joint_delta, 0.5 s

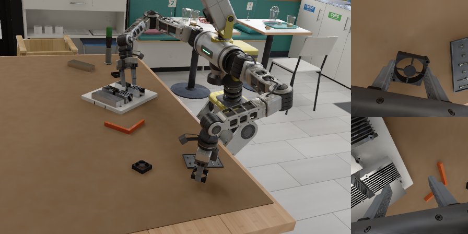R joints 103 56 -111 106 -64 59 17, 426 -162 125, -2 46 -89, -41 80 43, 70. L joints 97 89 -110 87 -83 76 -41, 355 524 53, 0 -11 -99, -61 -78 8, 52. Torso joints 338. Base. Camera 938 1499 818, -38 -81 -44, -92 38 11

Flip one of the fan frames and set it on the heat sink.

R296457657471784300406526 L484468537535725508381490 T503 B500500500
